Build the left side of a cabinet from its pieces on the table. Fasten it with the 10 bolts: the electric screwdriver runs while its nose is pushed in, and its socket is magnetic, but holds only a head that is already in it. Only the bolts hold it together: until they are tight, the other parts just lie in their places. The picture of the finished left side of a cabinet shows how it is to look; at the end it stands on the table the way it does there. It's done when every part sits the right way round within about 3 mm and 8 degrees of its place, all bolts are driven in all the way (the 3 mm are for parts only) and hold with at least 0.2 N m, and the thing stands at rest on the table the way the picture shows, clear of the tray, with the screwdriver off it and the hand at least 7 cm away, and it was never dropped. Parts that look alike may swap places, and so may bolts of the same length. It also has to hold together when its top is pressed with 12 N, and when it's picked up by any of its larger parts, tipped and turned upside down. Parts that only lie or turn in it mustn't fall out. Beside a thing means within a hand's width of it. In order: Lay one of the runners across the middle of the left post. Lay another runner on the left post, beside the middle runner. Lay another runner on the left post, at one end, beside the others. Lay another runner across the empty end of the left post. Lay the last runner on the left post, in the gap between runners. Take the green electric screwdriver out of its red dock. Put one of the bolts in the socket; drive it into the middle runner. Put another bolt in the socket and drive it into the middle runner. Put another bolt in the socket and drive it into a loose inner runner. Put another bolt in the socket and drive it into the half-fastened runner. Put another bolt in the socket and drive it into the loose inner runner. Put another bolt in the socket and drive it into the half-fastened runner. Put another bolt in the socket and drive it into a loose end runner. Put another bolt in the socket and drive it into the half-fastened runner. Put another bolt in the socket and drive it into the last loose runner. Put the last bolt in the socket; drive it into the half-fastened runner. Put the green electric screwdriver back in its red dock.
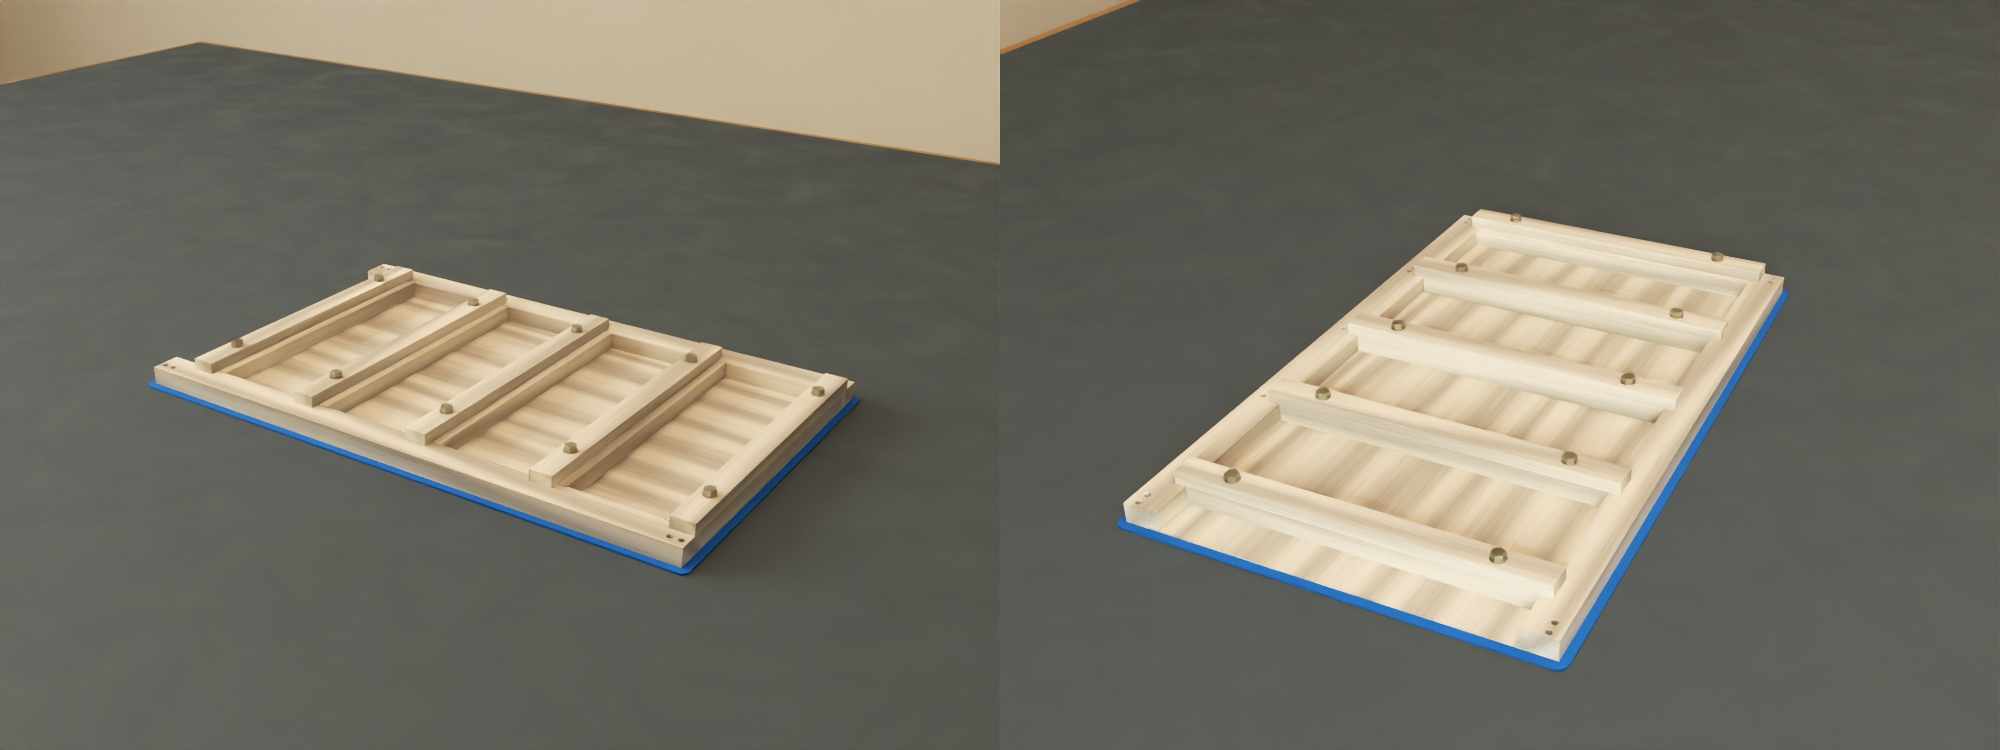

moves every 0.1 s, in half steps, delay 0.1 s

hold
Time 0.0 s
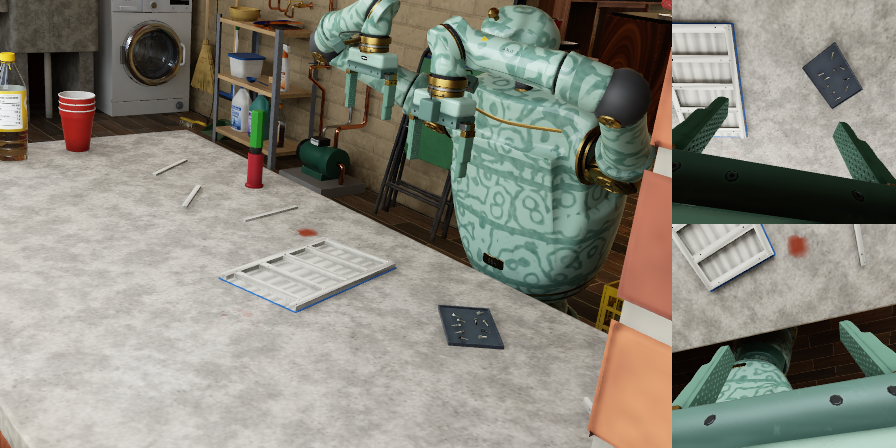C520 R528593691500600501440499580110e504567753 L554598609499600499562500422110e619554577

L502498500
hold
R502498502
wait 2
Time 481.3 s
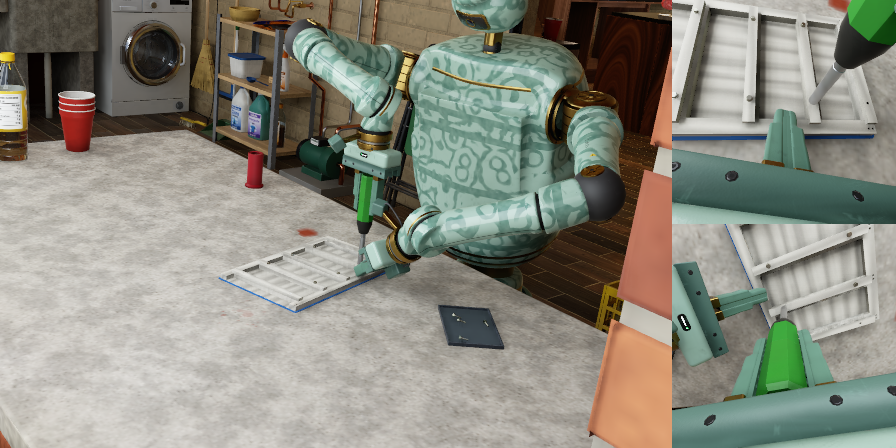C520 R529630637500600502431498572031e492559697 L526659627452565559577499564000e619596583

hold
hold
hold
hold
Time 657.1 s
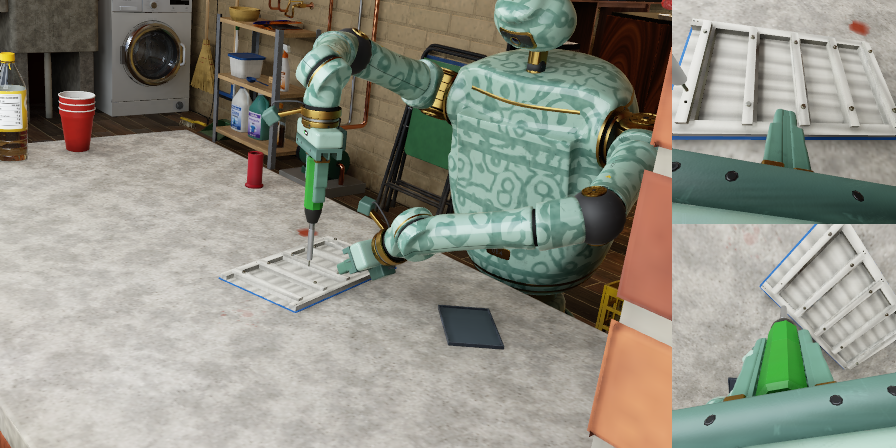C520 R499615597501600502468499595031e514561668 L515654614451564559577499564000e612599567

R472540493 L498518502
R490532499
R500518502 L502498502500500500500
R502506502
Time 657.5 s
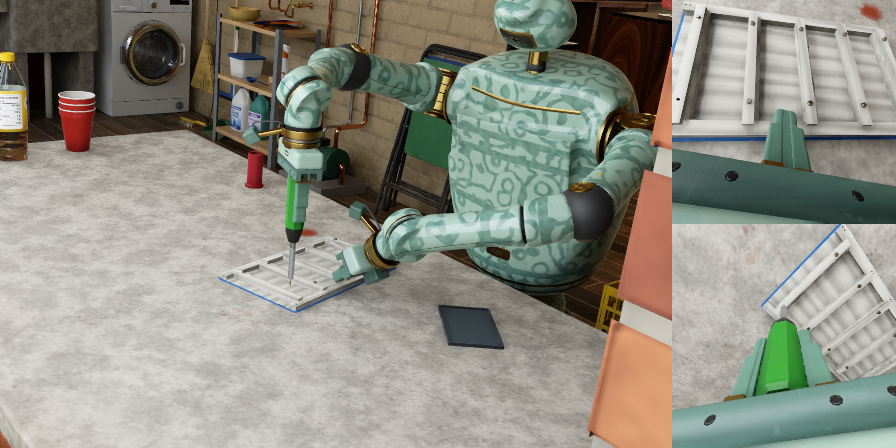C520 R495623596501600502468499595031e514566666 L515656614452566558577499564000e610600568

hold
hold
L500498502
hold
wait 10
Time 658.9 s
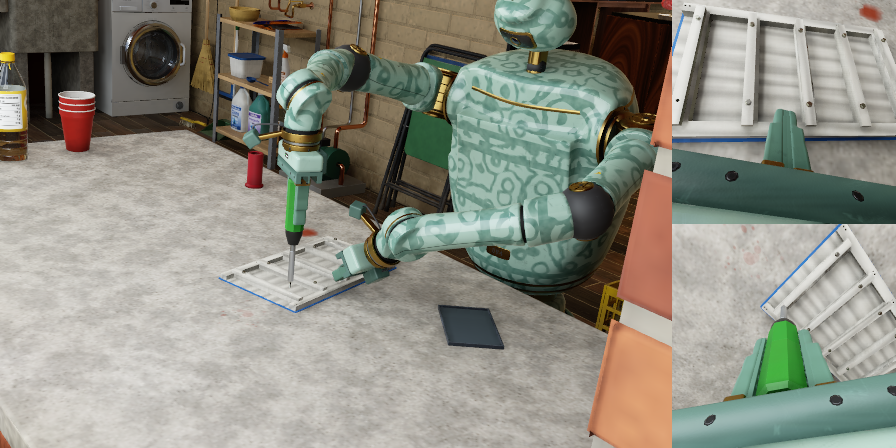C520 R495623596501600502468499595031e514566666 L515656614452566559577499564000e610600568

hold
hold
hold
hold
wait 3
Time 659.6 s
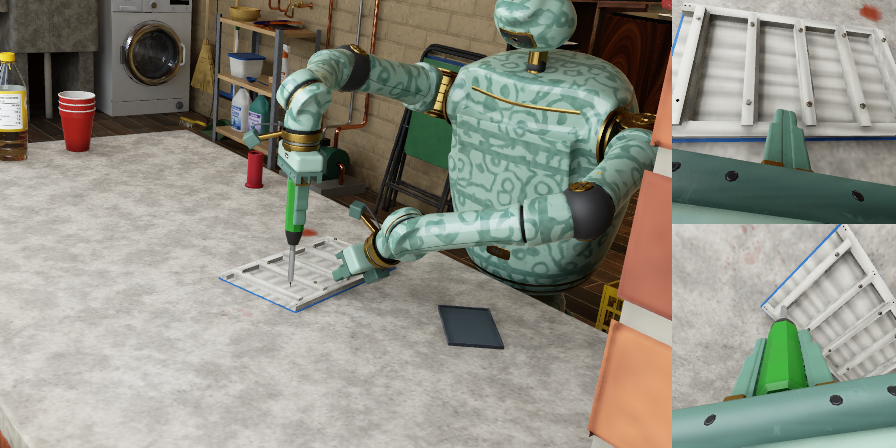C520 R495623596501600502468499595031e514566666 L515656614452566559577499564000e610600568

hold
R502500502 L500504500
R504506502 L500510498
R504508502 L500512498
R502506502 L500510500
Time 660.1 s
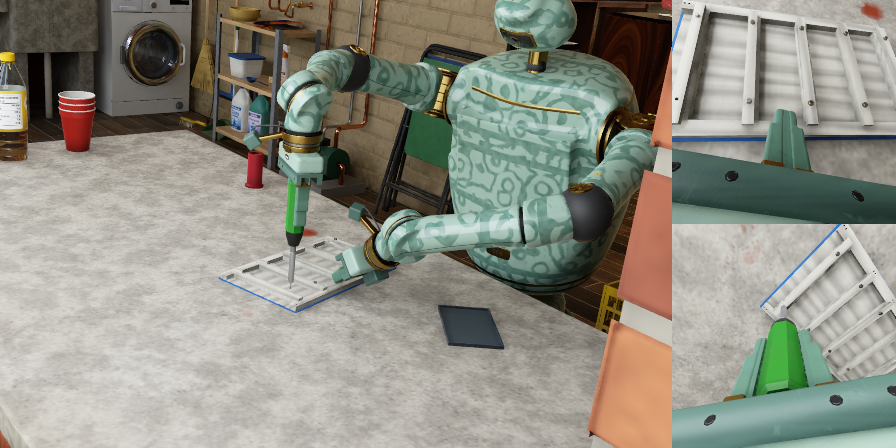C520 R495624597501600502468499595031e513567667 L515658614452566559577499564000e610601569

R502502502 L500506500
hold
hold
hold
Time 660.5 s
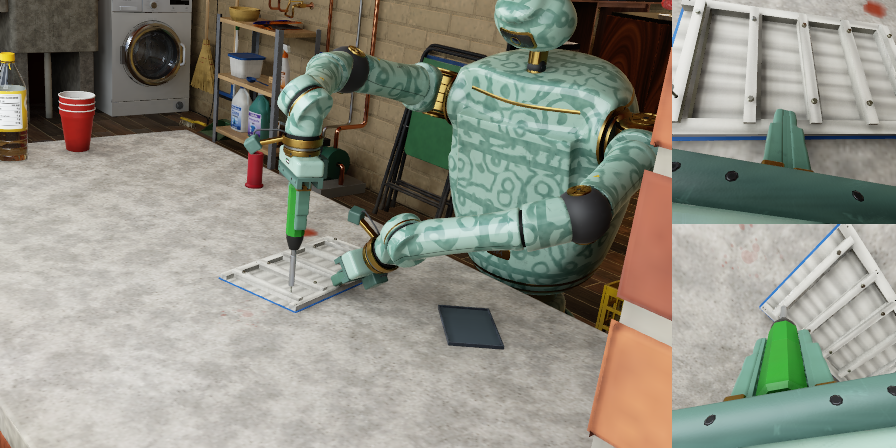C520 R495625597501600502468499595031e513567667 L514659614452565559577499564000e610602569

hold
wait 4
R500500502
R500506502
R500508500
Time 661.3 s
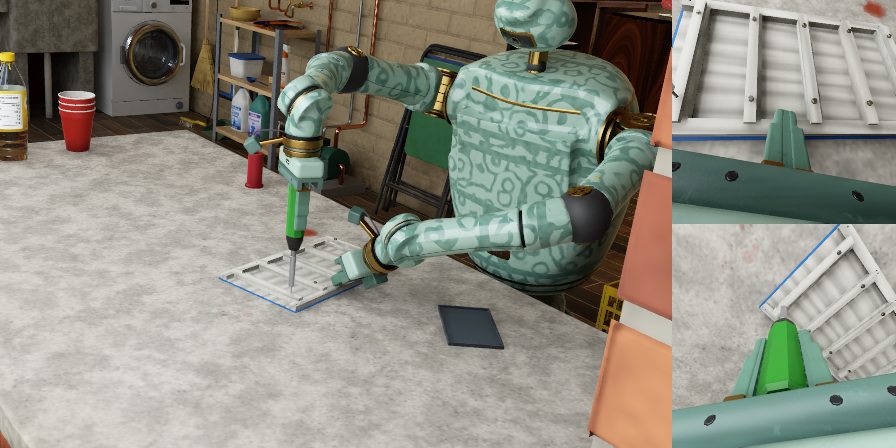C520 R495626597501600502468499595031e513568667 L514659614452565559577499564000e610602569

R500508500
R500508502
R500510502
R500510500
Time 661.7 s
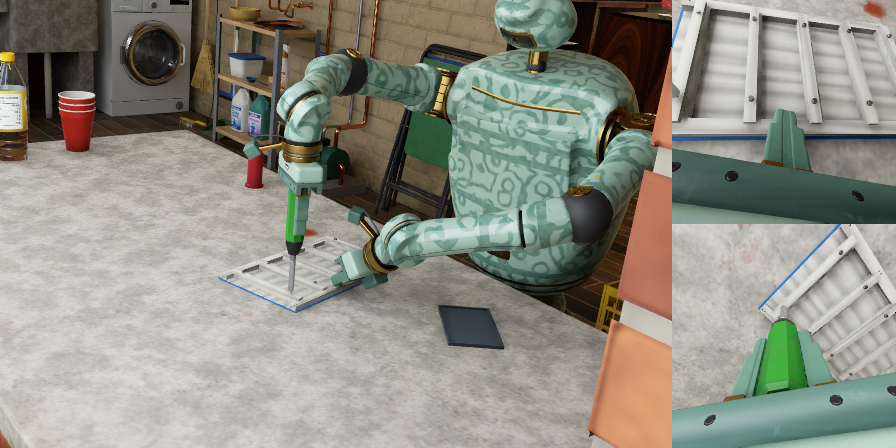C520 R495628597501600501468499595031e512569667 L515659614452565559577499564000e610602569

R500510500
hold
hold
R500508500
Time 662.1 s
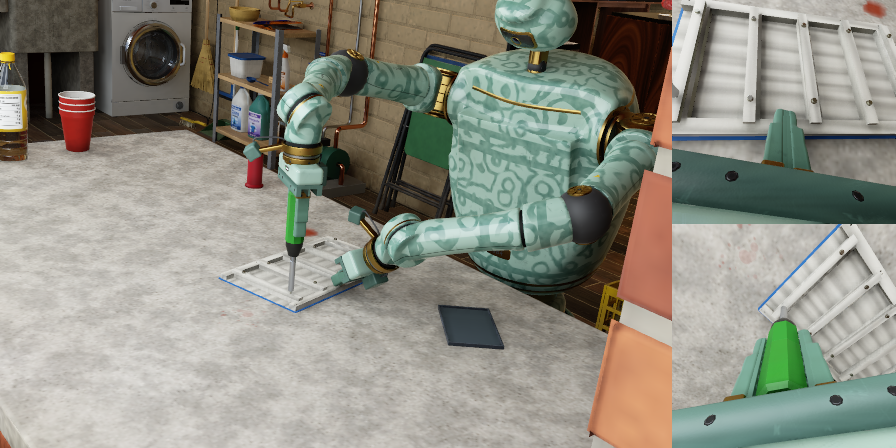C520 R495629597501600501468499595031e512569667 L515659614452565559577499564000e610602569

hold
hold
R500508500
hold
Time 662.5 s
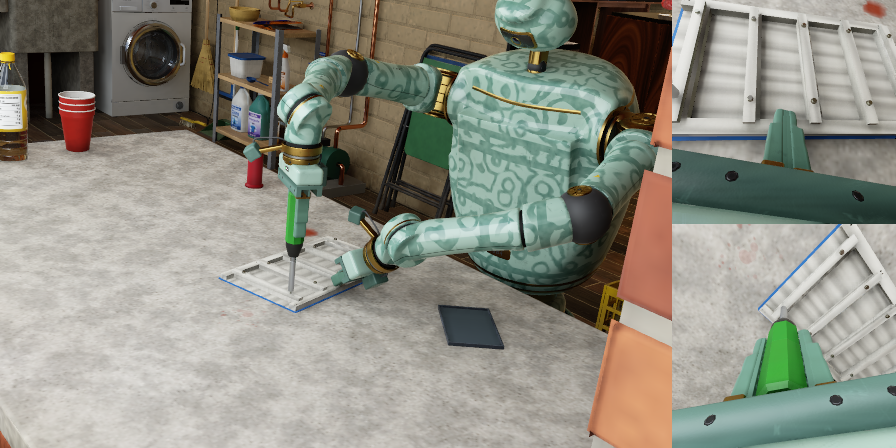C520 R495629597501600502468499595031e513569667 L515659614452565559577499564000e610602569

hold
hold
hold
hold
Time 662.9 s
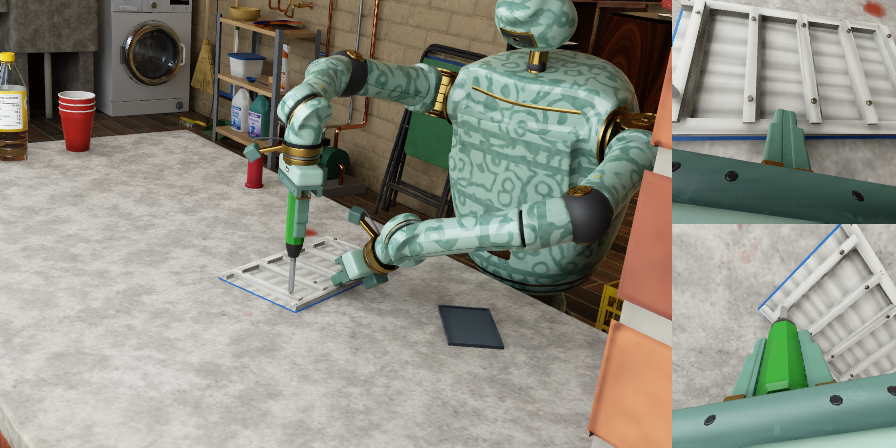C520 R495629597501600502468499595031e513569667 L515659614452565559577499564000e610602569

hold
hold
hold
R500508500
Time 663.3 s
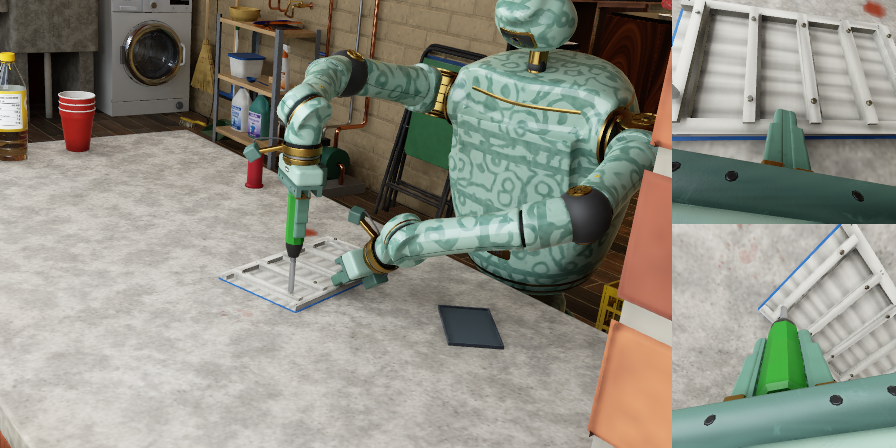C520 R495629597501600502468499595031e513569667 L515659614452565559577499564000e610602569

hold
R500508500
hold
R500508500
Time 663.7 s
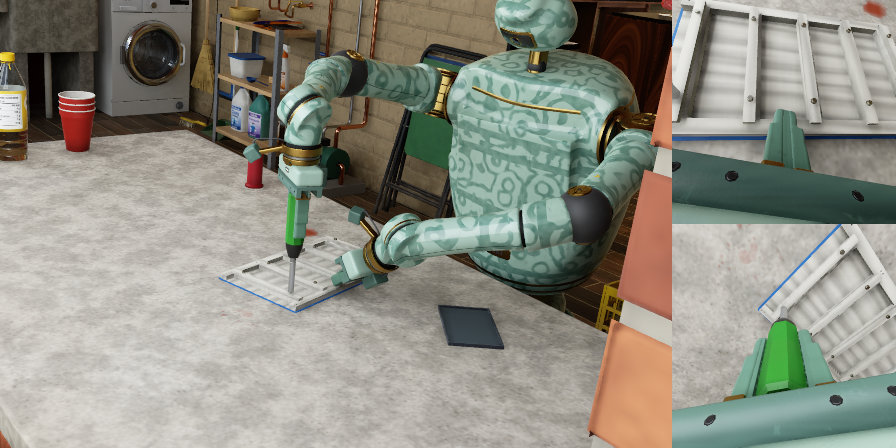C520 R495629597501600502468499595031e512569667 L515659614452565559577499564000e610602569

hold
R500510500
hold
hold
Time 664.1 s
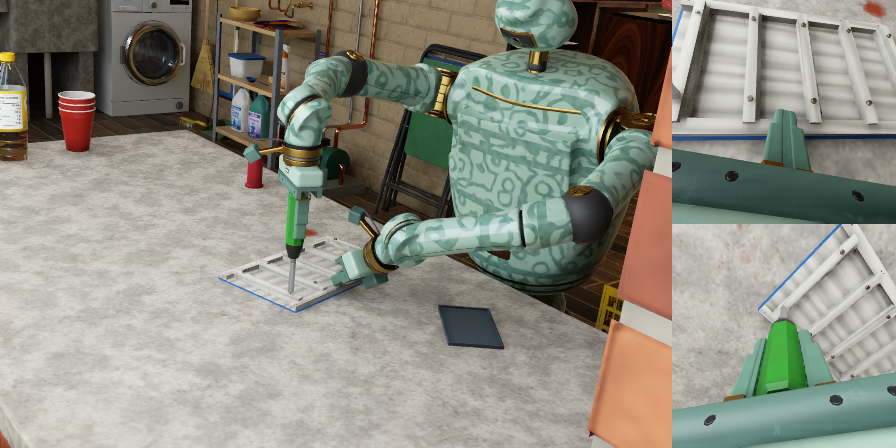C520 R495630597501600502468499595031e512570667 L515659614452565559577499564000e610602569

hold
hold
hold
R500510500
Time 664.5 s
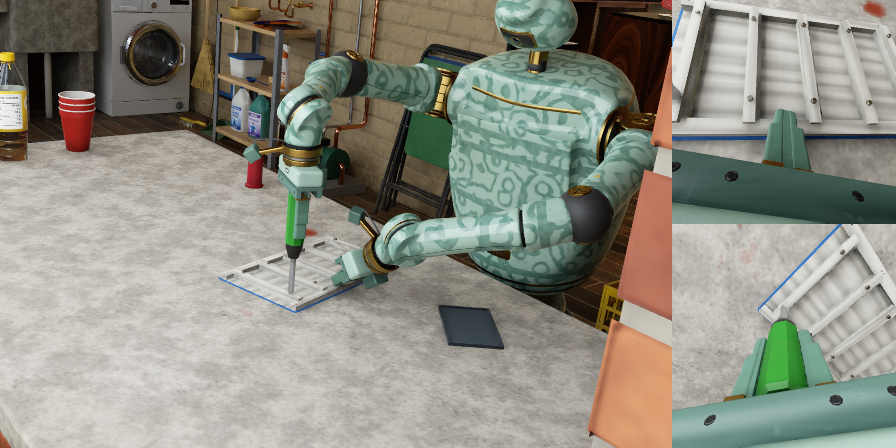C520 R495630597501600502468499595031e512570667 L515659614452565559577499564000e610602569

hold
hold
hold
hold
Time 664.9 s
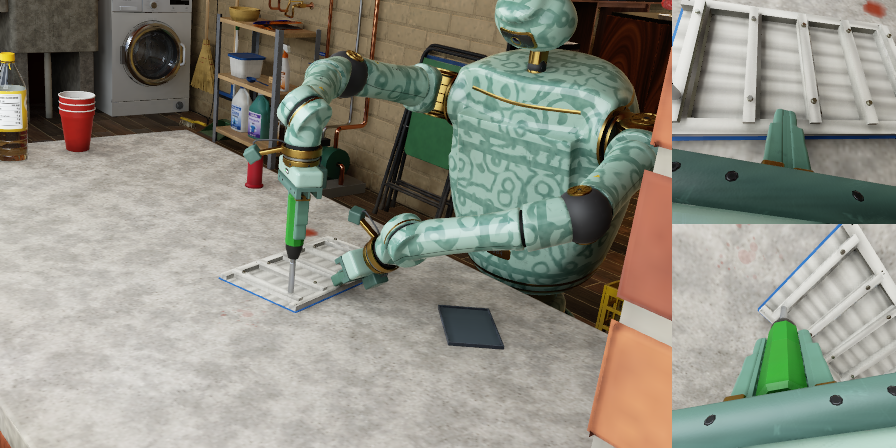C520 R495630597501600502468499595031e512570667 L515659614452565559577499564000e610602569

hold
R500510500
hold
hold
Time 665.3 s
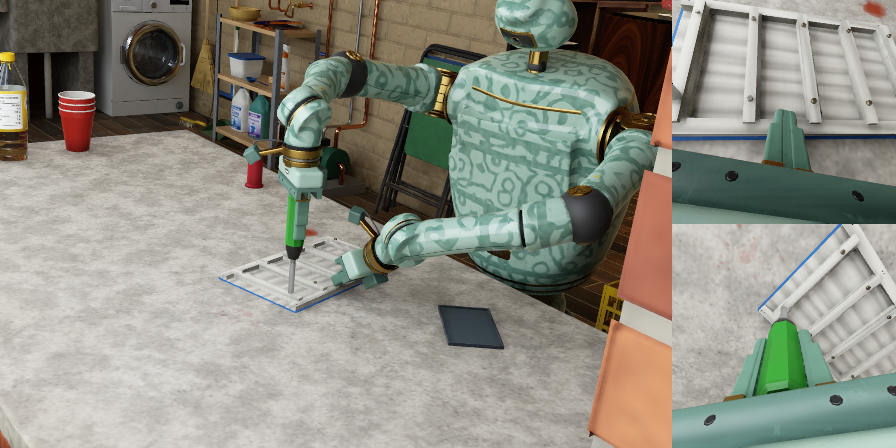C520 R495630597501600502468499595031e512570667 L515659614452565559577499564000e610602569

hold
hold
hold
R500510500
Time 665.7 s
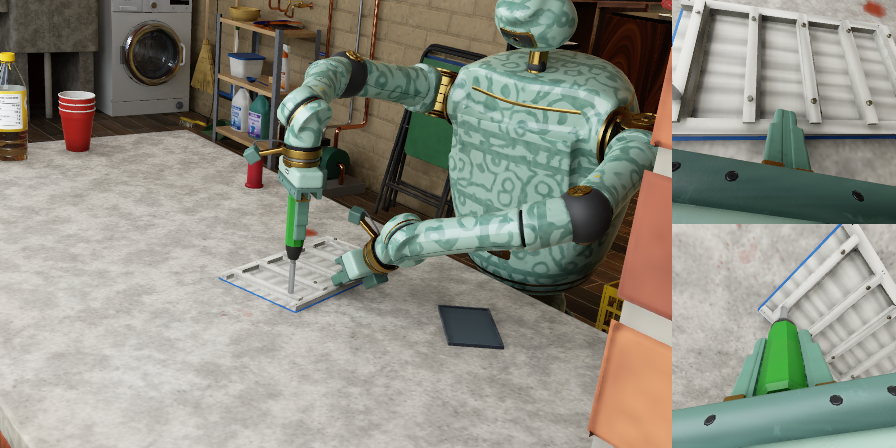C520 R495630597501600502468499595031e512570667 L515659614452565559577499564000e610602569

hold
hold
R500508500500502498500
hold
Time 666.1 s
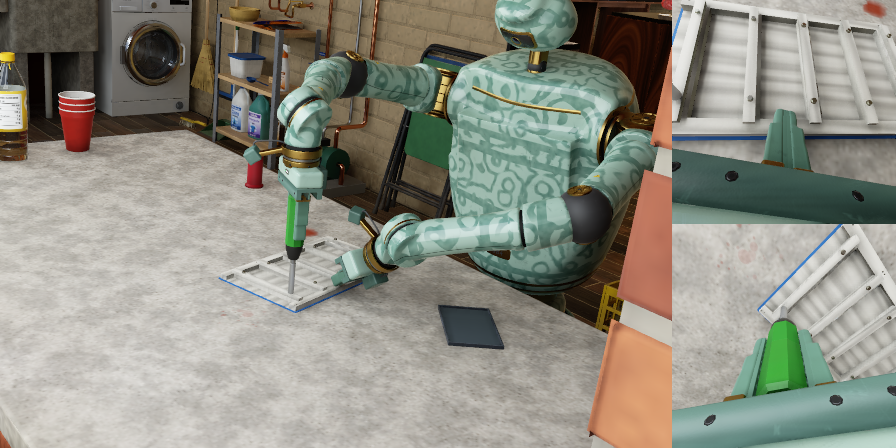C520 R495630597501600502468499595031e512570667 L515659614452565559577499564000e610602569

R500510500
hold
hold
hold
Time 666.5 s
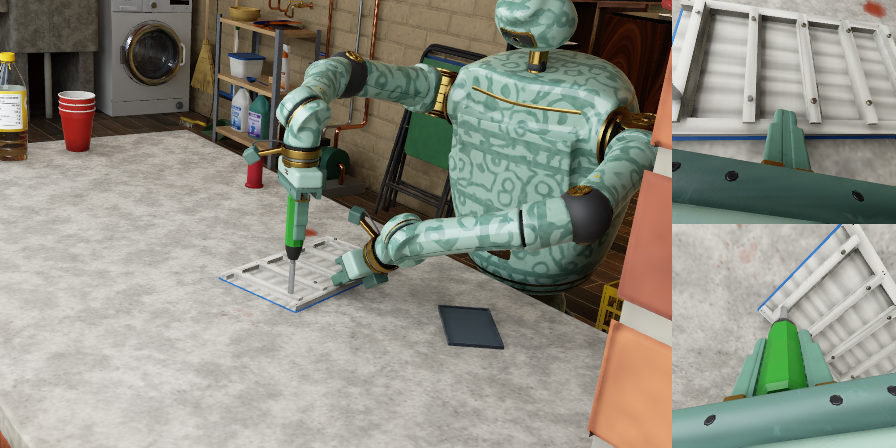C520 R495630597501600501468499595031e512570667 L515659614452565559577499564000e610602569

hold
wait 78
R500504500
R500490500
R502472500
